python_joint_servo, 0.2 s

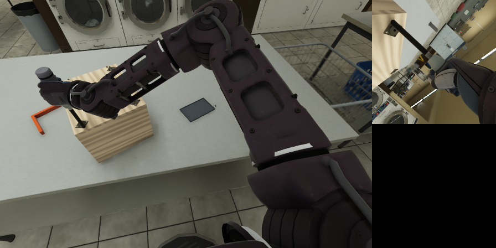R joints 105 14 -120 100 -6 -44 28, 612 103 332, 100 0 -10, -1 99 -13, 0, tips 30 53 86, 17 30 59, 4 29 59, -8 26 55, -18 25 53. Torso joints 681. Base. Head -26 51. Camera 119 -35 636, 56 -27 -78, -44 -90 0
arm.servo_j([1.825, 0.249, -2.096, 1.750, -0.105, -0.772, 0.493])
arm.gripper.move(0.000)
arm.move_thumb(0.030, 0.053, 0.086)
arm.move_index(0.017, 0.030, 0.059)
arm.move_middle(0.004, 0.029, 0.059)
arm.move_ring(-0.008, 0.026, 0.055)
arm.move_little(-0.018, 0.025, 0.053)
torso.move(0.681)
base.move(0.000, 0.000, 0.000)
head.move(-0.450, 0.897)

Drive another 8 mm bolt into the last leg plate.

arm.servo_j([1.817, 0.246, -2.097, 1.750, -0.111, -0.779, 0.495])
arm.move_thumb(0.028, 0.056, 0.085)
arm.move_index(0.018, 0.039, 0.046)
arm.move_middle(0.004, 0.038, 0.050)
arm.move_ring(-0.009, 0.036, 0.046)
arm.move_little(-0.018, 0.034, 0.039)
head.move(-0.448, 0.897)
